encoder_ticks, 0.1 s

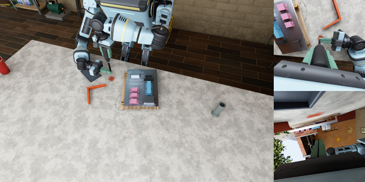R joints 54 23 -37 93 111 -59 104, 474 6 81, -5 99 -9, -100 -5 0, 1. L joints 121 14 -76 96 -87 104 -105, 472 16 232, 0 0 -100, -12 -99 0, 37. Torso joints 378. Base. Camera 1093 458 857, -55 -23 -81, -34 94 -3
2664,2311,1626,3103,3313,1378,3233,1,3421,2211,1182,3135,1056,3232,849,37,378,0,0,2048

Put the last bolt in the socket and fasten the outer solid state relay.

2664,2311,1626,3103,3313,1378,3234,16,3422,2211,1183,3135,1057,3232,849,27,378,0,0,2048
